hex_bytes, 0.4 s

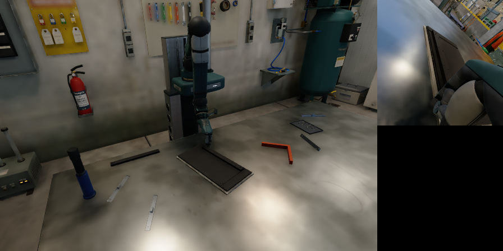R 71 587 886, 2 99 -12, 11 -12 -99, 0, tips 21 44 80, 17 47 124, 6 44 74. Base. Camera 600, -2 47 88, 100 5 0

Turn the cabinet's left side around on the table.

7958387FA7E37F783EFFF8008008007FD80E800800800800800800800
